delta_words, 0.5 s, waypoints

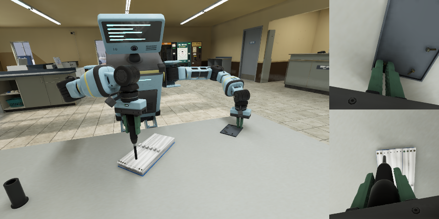R -134 271 560, -1 100 -3, -93 0 36, 34. L 465 458 946, 8 99 7, -78 2 62, 7. Base. Camera 474, -1 32 95, 100 4 0

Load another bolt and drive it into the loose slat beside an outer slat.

R up 1 tipaway 1 close 34 L left 5 near 6 tipaway 0 open 2 B499500500
